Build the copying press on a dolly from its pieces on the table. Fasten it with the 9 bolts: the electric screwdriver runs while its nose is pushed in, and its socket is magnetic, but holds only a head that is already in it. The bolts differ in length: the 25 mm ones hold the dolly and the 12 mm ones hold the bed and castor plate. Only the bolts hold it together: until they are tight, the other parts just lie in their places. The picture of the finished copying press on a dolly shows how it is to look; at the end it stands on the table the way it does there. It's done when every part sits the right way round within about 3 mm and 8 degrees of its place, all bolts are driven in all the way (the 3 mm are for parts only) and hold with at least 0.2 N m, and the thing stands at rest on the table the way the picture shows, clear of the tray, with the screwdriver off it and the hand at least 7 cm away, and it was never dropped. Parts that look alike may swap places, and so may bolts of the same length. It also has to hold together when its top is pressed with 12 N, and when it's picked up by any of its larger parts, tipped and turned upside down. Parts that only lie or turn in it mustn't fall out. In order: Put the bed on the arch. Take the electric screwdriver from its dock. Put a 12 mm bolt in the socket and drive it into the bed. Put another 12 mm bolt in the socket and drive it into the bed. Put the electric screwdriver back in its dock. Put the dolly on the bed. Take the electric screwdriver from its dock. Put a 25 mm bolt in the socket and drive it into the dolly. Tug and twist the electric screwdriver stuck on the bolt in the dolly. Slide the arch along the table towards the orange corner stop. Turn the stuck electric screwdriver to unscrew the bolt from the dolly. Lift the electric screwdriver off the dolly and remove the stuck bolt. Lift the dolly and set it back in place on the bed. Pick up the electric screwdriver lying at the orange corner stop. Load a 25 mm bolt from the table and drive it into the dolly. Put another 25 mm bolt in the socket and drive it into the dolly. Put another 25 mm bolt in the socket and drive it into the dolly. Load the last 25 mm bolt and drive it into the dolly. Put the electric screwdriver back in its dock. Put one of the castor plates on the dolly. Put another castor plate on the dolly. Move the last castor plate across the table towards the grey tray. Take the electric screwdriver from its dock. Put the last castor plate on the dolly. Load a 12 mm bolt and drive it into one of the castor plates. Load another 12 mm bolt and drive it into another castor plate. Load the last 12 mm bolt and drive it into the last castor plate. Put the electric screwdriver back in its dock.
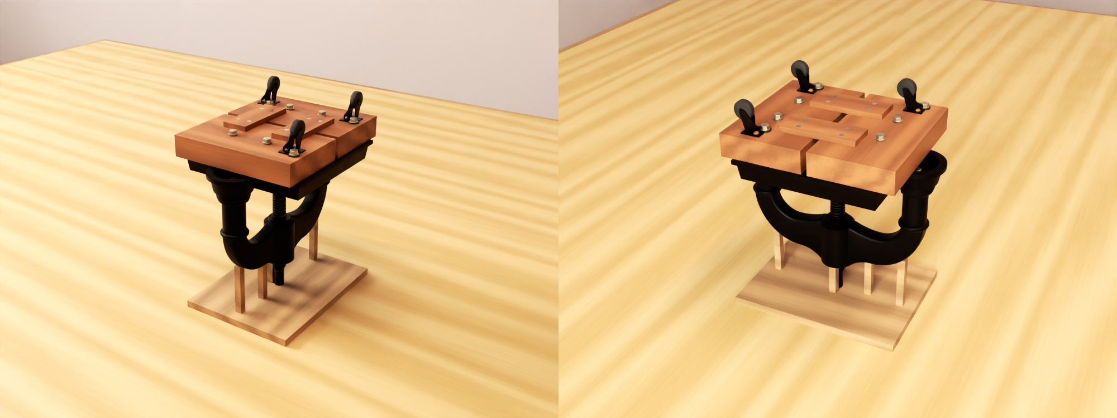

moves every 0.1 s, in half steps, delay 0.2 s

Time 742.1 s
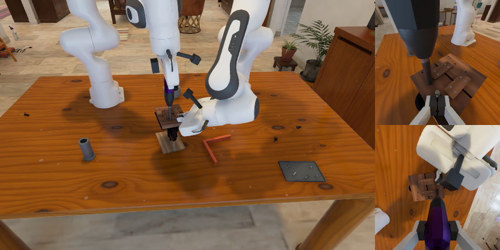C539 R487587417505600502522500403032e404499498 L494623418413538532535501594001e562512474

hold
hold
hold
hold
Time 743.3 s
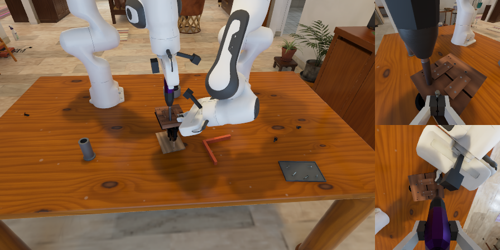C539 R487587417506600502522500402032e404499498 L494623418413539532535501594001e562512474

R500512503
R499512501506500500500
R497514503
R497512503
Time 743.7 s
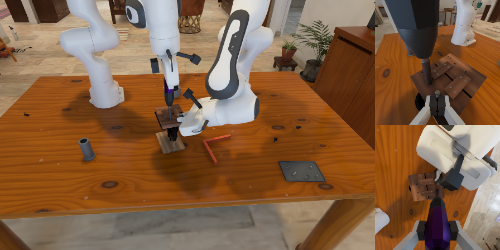C539 R487587417506600502522500403032e404499498 L494623418414539532535501594001e562512474

R494512503504500499500
R492512503
R492510503504500499500
R493510501
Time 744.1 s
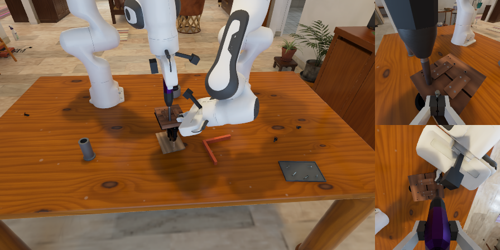C539 R486587417507600501522500402032e403499499 L493623418413538532535501594001e562512474

R492512503504500499500
R492510503
R493510504503500500500
R492510503
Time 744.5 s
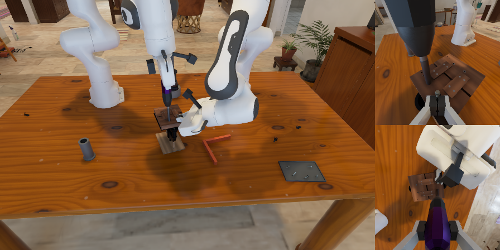C539 R484587417510600501522499402032e402498500 L493623418413538532535501594001e562512474

R490510504503500500500
R492508503503500500500
R493508504
R494506503
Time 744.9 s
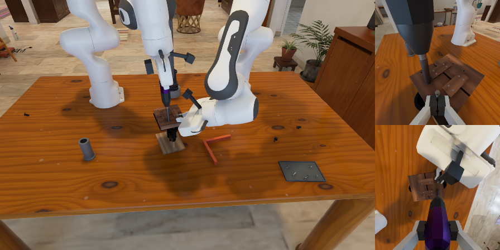C539 R483587417511599501522499402032e401498501 L493623418413538532535501594001e562512474

R496504504503500503500
R496504504
hold
hold
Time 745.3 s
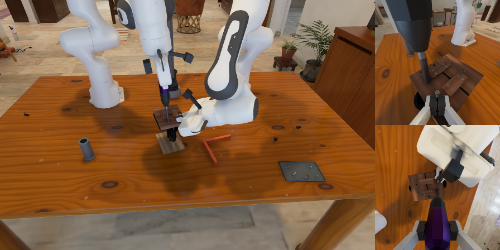C539 R482587417512599501522498402032e401498502 L493623418413538532535501594001e562512474

hold
hold
hold
hold
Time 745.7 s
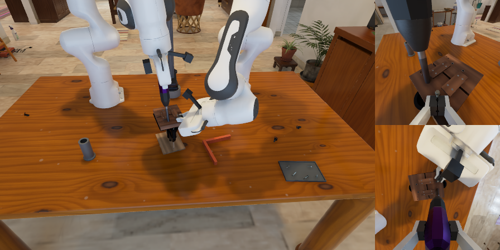C539 R482587417512599501522498402032e401498502 L493623418413538532535501594001e562512474

hold
hold
hold
hold
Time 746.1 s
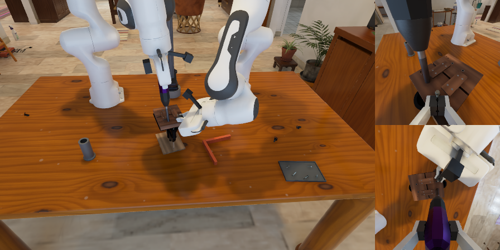C539 R482587417512599501522498402032e401498502 L493623418414538532535501594001e562512474

hold
hold
hold
hold
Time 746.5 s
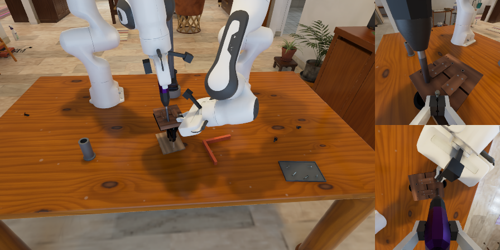C539 R482587417512599501522498402032e401498502 L493623418413538532535501594001e562512474

hold
hold
hold
hold
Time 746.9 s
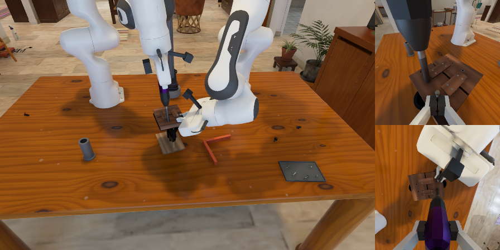C539 R482587417512599501522498402032e401498502 L493623418414538532535501594001e562512474

hold
hold
hold
hold
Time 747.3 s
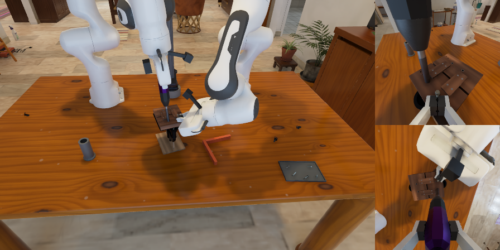C539 R482587417512599501522498402032e401498502 L493623418414538532535500594001e562512474

hold
hold
hold
hold
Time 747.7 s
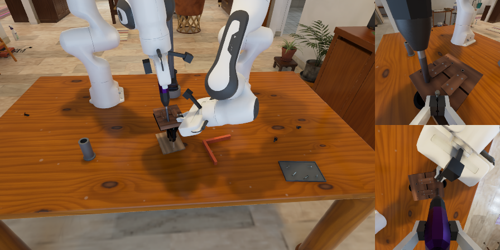C539 R482587417512599501522498402032e401498502 L493623418414538532535500594001e562512474

hold
hold
hold
hold
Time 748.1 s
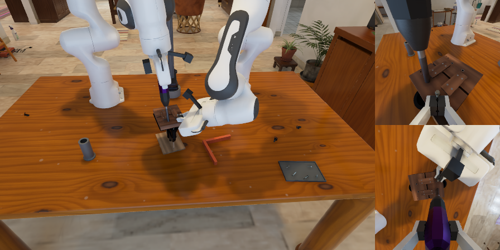C539 R482587417512599501522498402032e401498502 L493623418414538532535500594001e562512474

hold
hold
hold
hold
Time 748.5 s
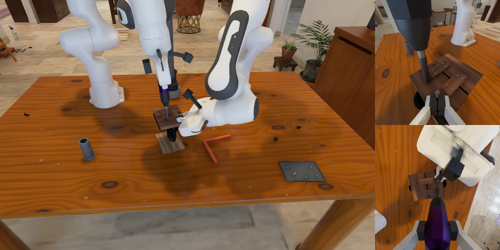C539 R482587417512599501522498402032e401498502 L493623418414538532535501594001e562512474

hold
hold
hold
hold
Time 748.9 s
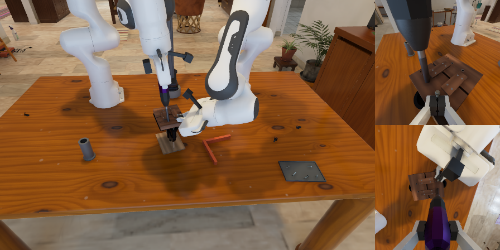C539 R482587417512599501522498402032e401498502 L494623418414538532535500594001e562512474

hold
hold
hold
hold
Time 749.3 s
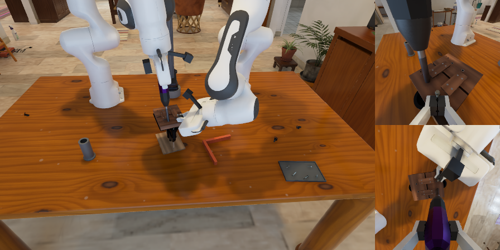C539 R482587417512599501522498402032e401498502 L494623418414538532535500594001e562512474

hold
hold
hold
hold
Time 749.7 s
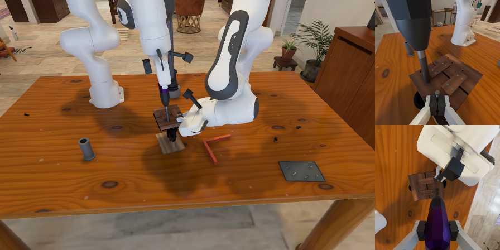C539 R482587417512599501522498402032e401498502 L494623418414538532535501594001e562512474

hold
hold
hold
hold
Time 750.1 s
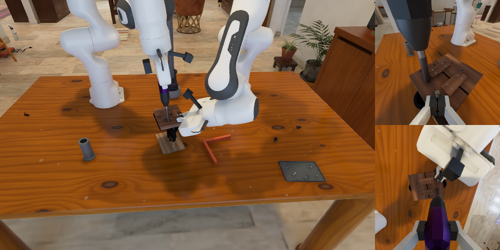C539 R482587417512599501522498402032e401498502 L494623418414538532535501594001e562512474

hold
hold
hold
hold
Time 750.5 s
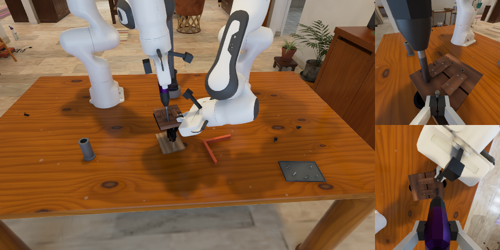C539 R482587417512599501522498402032e401498502 L494623418414538532535501594001e562512474

hold
hold
hold
hold
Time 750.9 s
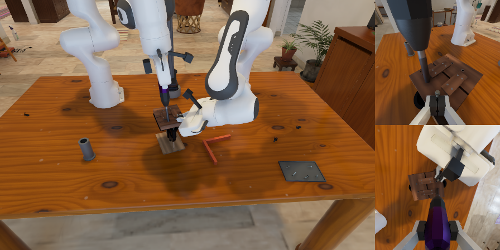C539 R482587417511599501522498402032e401498502 L494623418414538532535500594001e562512474

hold
R500506503504500501520
hold
hold
